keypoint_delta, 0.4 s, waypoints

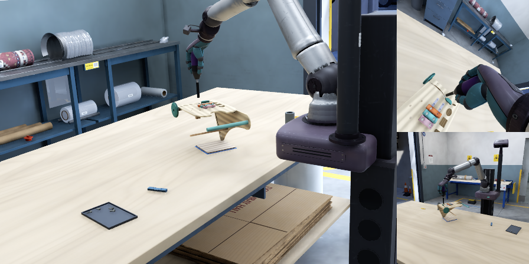R -30 323 1938, 1 100 1, -58 -1 81, 26, tips 15 25 124, 21 66 125, 4 66 125, -12 61 122, -28 62 109. Base. Camera 622, -2 28 96, 100 6 0

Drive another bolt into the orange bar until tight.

R500503499491500512509500487t504535486i499481494m501489496r500500500l500500500 B500500500
